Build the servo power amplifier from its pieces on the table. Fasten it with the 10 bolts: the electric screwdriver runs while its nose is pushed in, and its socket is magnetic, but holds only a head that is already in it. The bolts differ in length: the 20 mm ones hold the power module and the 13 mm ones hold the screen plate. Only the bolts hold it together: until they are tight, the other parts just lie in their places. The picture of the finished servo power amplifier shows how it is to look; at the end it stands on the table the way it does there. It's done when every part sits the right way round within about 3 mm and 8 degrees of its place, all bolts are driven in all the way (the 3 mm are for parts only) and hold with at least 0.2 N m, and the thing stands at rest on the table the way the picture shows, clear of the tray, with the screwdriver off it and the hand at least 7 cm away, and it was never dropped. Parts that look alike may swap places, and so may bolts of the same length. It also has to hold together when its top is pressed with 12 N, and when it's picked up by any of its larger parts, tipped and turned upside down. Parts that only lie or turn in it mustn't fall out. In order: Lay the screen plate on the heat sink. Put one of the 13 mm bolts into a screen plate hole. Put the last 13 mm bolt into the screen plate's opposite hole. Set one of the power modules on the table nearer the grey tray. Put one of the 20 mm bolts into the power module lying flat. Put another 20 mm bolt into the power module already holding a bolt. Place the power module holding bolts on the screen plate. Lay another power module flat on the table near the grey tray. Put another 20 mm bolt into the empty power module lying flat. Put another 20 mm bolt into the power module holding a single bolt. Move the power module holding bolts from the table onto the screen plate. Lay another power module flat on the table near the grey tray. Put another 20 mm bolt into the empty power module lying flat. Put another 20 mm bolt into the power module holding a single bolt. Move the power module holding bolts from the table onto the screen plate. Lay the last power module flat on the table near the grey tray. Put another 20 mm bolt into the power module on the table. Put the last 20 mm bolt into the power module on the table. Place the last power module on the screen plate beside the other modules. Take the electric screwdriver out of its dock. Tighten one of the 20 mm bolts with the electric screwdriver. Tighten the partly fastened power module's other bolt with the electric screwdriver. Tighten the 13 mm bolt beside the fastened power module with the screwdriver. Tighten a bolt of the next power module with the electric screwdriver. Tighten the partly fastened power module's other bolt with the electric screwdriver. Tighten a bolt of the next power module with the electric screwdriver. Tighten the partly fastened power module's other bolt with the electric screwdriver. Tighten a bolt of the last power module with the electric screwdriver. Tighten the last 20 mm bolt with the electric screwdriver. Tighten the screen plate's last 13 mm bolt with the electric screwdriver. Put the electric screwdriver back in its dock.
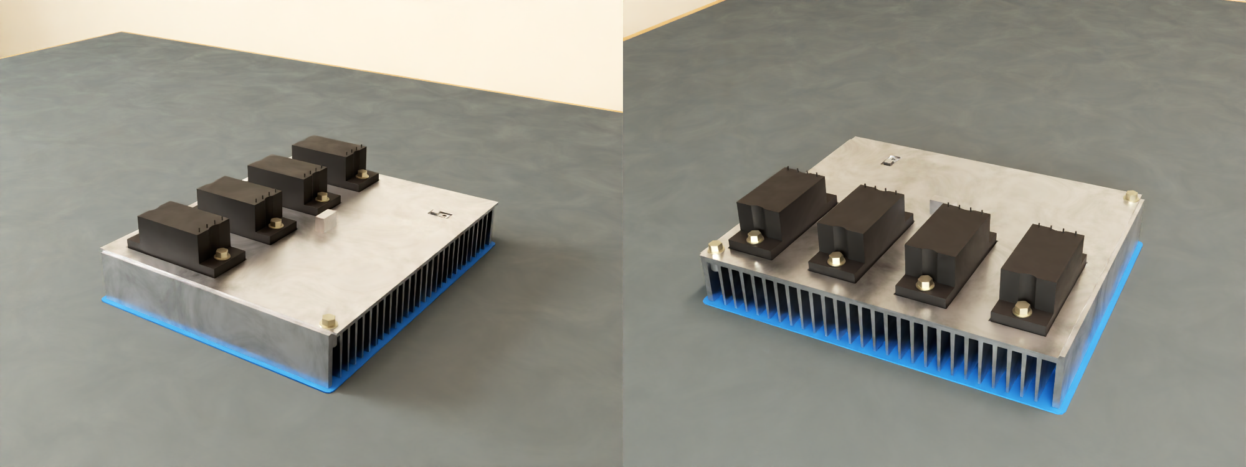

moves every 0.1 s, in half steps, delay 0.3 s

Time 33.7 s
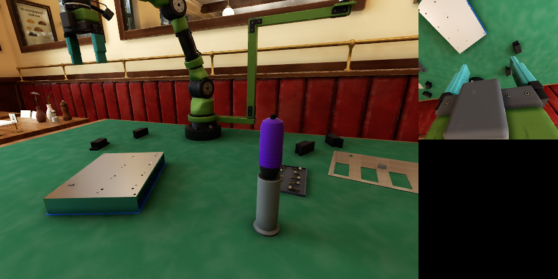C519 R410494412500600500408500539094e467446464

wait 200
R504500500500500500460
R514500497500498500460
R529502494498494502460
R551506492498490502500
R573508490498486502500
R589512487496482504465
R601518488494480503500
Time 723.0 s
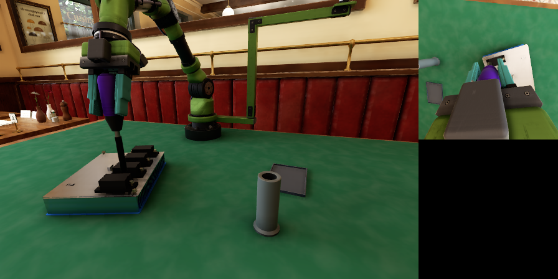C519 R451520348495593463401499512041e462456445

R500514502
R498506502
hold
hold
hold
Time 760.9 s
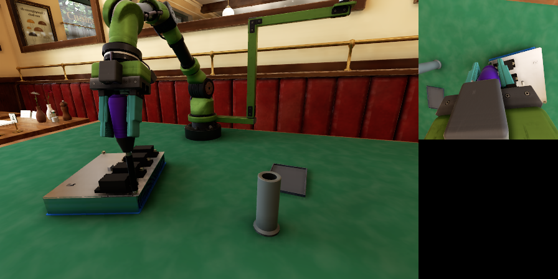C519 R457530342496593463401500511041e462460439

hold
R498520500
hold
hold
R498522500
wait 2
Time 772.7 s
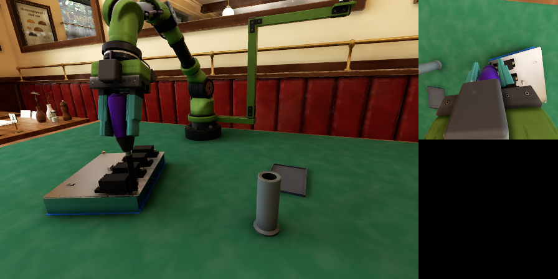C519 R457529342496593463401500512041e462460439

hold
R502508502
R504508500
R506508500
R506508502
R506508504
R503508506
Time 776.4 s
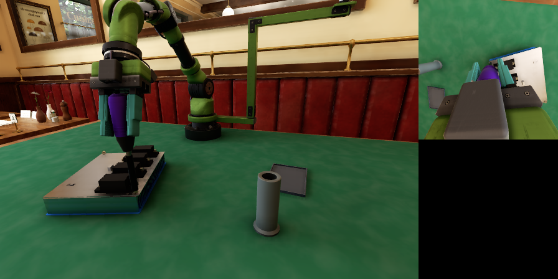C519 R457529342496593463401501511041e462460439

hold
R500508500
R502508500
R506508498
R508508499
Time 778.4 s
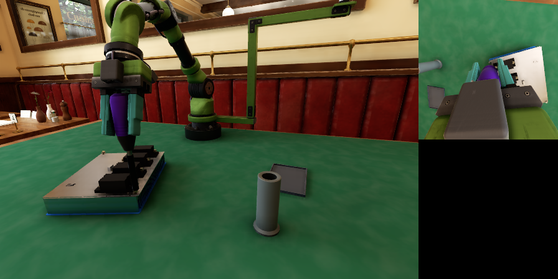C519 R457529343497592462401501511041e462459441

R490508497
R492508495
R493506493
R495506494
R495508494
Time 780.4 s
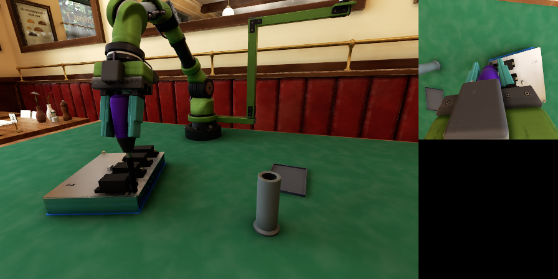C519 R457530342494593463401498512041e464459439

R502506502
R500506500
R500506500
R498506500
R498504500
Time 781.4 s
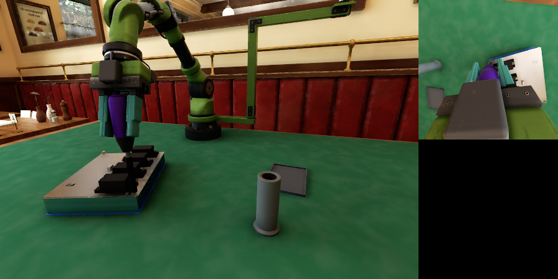C519 R456530342496593463401500511041e463459439

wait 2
R500506500
hold
R500508500
hold
R500510502
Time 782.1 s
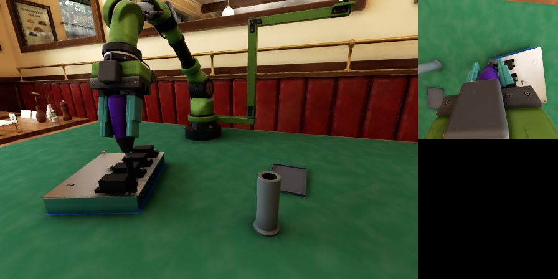C519 R456530342496593463401500511041e463460439

R500512502
hold
hold
R500512500
hold
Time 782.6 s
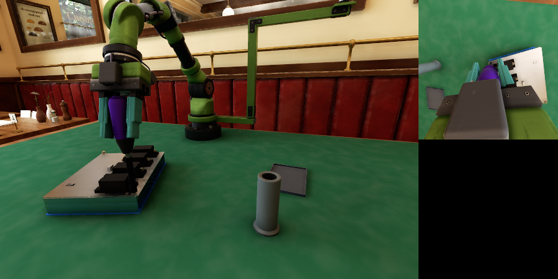C519 R456530342496593463401500511041e462460439

hold
hold
R500510502
R500512502
hold
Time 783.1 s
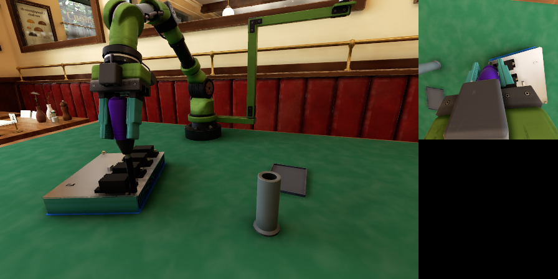C519 R456531342496593463401500511041e462460439

hold
hold
R502512500
hold
R500512500
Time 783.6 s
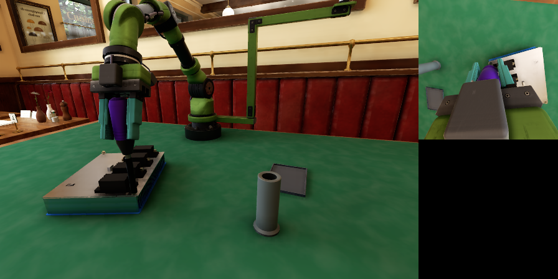C519 R456531342496593463401500512041e462460439

hold
hold
hold
R500512500
R502512502
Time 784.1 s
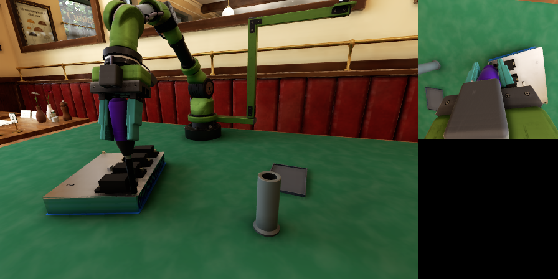C519 R456531342496593463401500512041e462460439

R502512502
hold
hold
hold
hold
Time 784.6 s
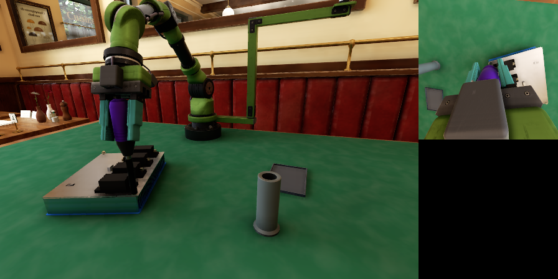C519 R456532342496593463401500512041e462460439

hold
hold
hold
hold
hold
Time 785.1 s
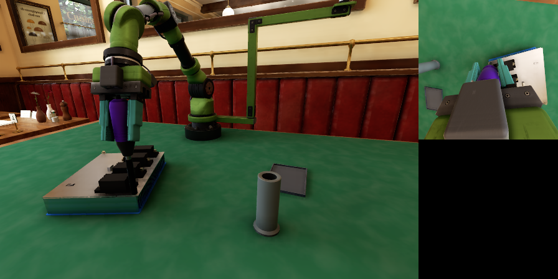C519 R456532342496593463401500511041e462460439

hold
hold
hold
hold
hold
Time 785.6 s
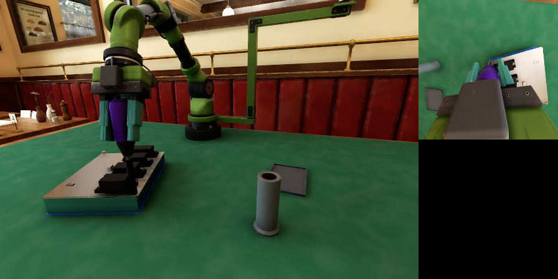C519 R456532342496593463401500512041e462460439

hold
R500506500
R500500500
R500492500
R500484500
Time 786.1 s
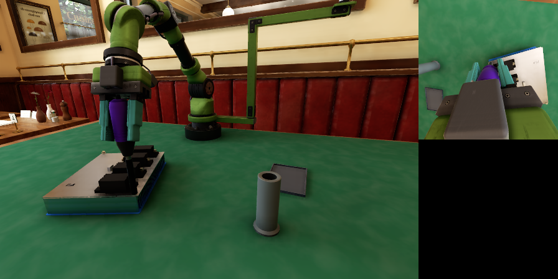C519 R456532342496593463401500512041e462460439

R500472500
R500458502
R500460504
R499464510e497490514
R498472528
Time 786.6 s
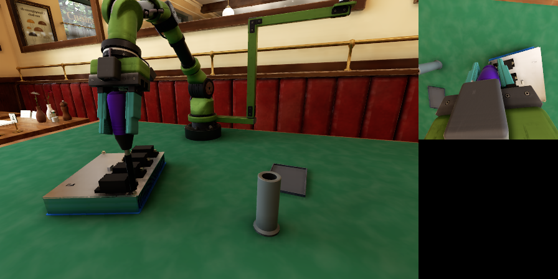C519 R456527342496593463401500512041e463459439

R496482546
R493492558
R491498565
R493502564
R496504554
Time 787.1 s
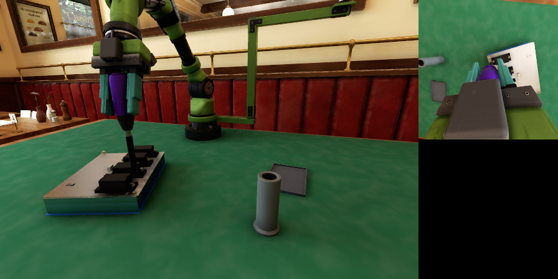C519 R456520349496593463401500512041e463455446

R495510538
R496516522
R497518508
R500514502
R500510500
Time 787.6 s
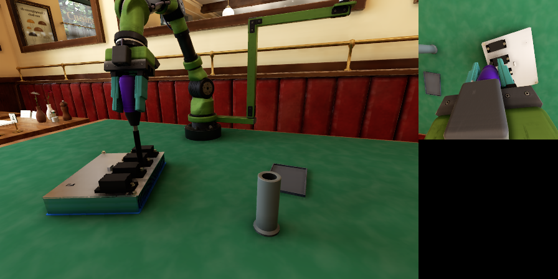C519 R454522363496593463401500512041e467448459

R498504500
hold
hold
hold
hold
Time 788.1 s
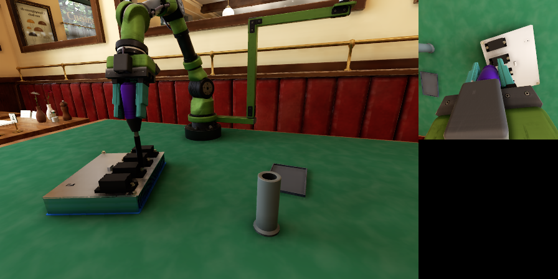C519 R453525364496593463401500511041e466448458

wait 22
R500500500
hold
R500502500
R500504500
R500506502
R500506502
R498504500
R500504500
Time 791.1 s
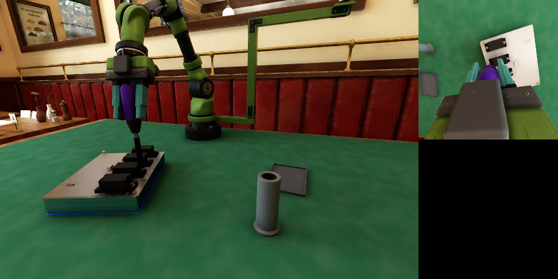C519 R453526364496593463401500512041e466448458

R500502500
R502502500
R500504502
hold
hold
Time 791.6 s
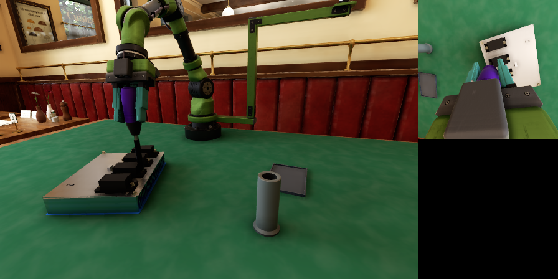C519 R453527364496593463401500511041e466449458

hold
hold
hold
hold
hold
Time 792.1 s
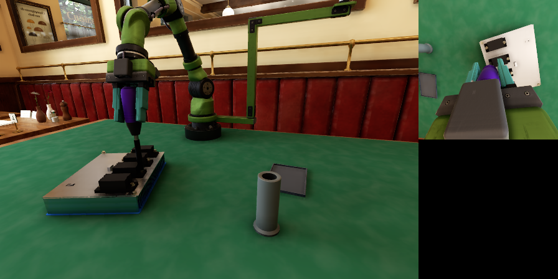C519 R453528364496593463401500512041e466449458

hold
hold
R500506500
hold
R500508500
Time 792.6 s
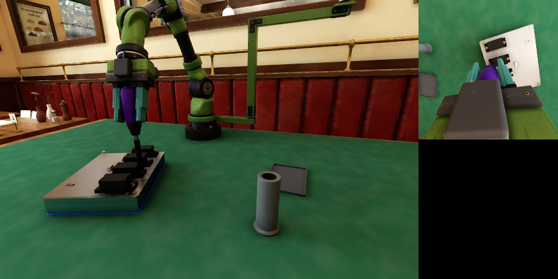C519 R453527364496593463401500512041e466449458

R502508502
R502510502
R500510500
R500512500
hold
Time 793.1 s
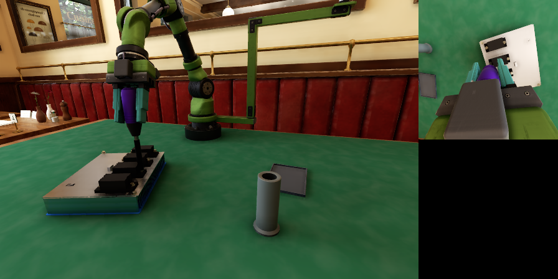C519 R453528364496593463401500511041e466449458

R502510502
hold
R500510502
hold
R500510500
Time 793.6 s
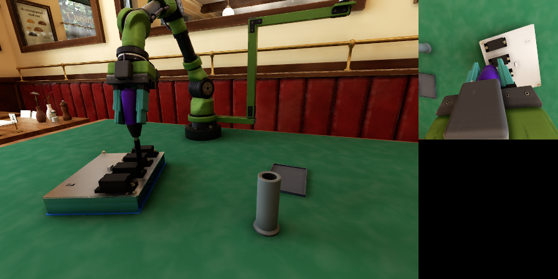C519 R453529364496593463401500511041e466449457

R502510500
hold
R500510502
R500510500
R500512500
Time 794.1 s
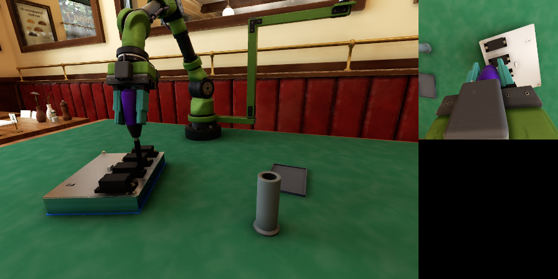C519 R453529364496593463401500511041e465449457

hold
hold
hold
hold
hold
